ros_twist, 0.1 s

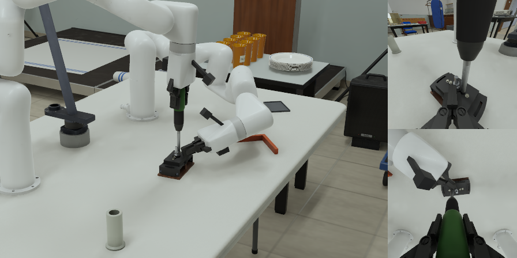R 401 6 227, -6 -1 -100, 0 -100 1, 37. L 435 15 66, -62 -73 -29, -76 65 -1, 0. Camera 1199 -1410 786, -43 82 -37, 88 47 2

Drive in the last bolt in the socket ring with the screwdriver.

right_twist: {linear: {x: -0.003, y: 0.002, z: -0.006}, angular: {x: 0.00, y: 0.00, z: 0.00}}
right_gripper: {position: 0.000}
left_twist: {linear: {x: 0.000, y: 0.000, z: 0.000}, angular: {x: 0.00, y: 0.00, z: 0.00}}
left_gripper: {position: 0.000}
